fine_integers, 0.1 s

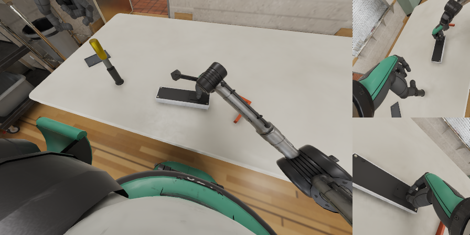R 480 53 51, -4 4 -100, 100 9 -3, 0, tips 15 38 124, 16 57 125, 7 44 66, -10 42 59, -21 40 54. L 405 410 316, 0 0 -100, -76 65 0, 16, tips 17 -25 106, 17 -68 108, 6 -43 74, -10 -41 66, -21 -40 59. Base. Head 19 54. Camera 135 23 483, 42 19 -89, 32 -95 -5
47972,5288,5117,-20865,-22752,-89,0,1548,3778,12402,1618,5664,12522,675,4373,6641,-997,4158,5934,-2125,4021,5396,40524,41039,31556,13218,-28468,-2,1553,1699,-2521,10615,1702,-6822,10800,632,-4325,7429,-983,-4064,6592,-2091,-3956,5940,0,0,0,3250,9414

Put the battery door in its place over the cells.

48181,5123,4980,-21022,-22929,-191,16,1600,4301,12239,1627,5142,12406,670,4371,6661,-1010,4173,5900,-2082,4021,5398,40527,41039,31554,13217,-28468,-2,1555,1694,-2504,10614,1672,-6821,10790,630,-4327,7440,-987,-4063,6596,-2064,-3958,5950,0,1,-1,3247,9414
